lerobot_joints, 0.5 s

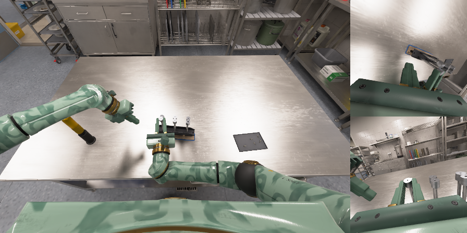R joints 33 1 -92 75 -34 -97 135, 451 62 918, 100 6 2, 6 -100 0, 18. L joints 53 48 -69 94 104 -69 60, 460 177 903, 6 -50 -86, 9 -86 50, 0. Torso joints 405. Base. Head 0 55. Camera 114 0 1431, 58 0 -82, 0 -100 0
{"right_j1.pos": 33.4, "right_j2.pos": 1.0, "right_j3.pos": -91.6, "right_j4.pos": 74.7, "right_j5.pos": -34.0, "right_j6.pos": -96.5, "right_j7.pos": 134.6, "right_grip.pos": 17, "left_j1.pos": 53.0, "left_j2.pos": 48.1, "left_j3.pos": -69.4, "left_j4.pos": 93.8, "left_j5.pos": 104.2, "left_j6.pos": -69.2, "left_j7.pos": 60.2, "left_grip.pos": 0, "t1.pos": 404.9, "forward.pos": 0.0, "left.pos": 0.0, "turn_left.pos": 0.0, "pan.pos": 0.0, "tilt.pos": 54.9}

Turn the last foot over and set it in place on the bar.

{"right_j1.pos": 34.5, "right_j2.pos": 0.7, "right_j3.pos": -93.0, "right_j4.pos": 73.2, "right_j5.pos": -31.5, "right_j6.pos": -96.5, "right_j7.pos": 136.0, "right_grip.pos": 0, "left_j1.pos": 53.1, "left_j2.pos": 47.9, "left_j3.pos": -69.4, "left_j4.pos": 93.4, "left_j5.pos": 104.4, "left_j6.pos": -69.4, "left_j7.pos": 60.0, "left_grip.pos": 0, "t1.pos": 404.7, "forward.pos": 0.1, "left.pos": 0.0, "turn_left.pos": 0.0, "pan.pos": 0.0, "tilt.pos": 54.9}
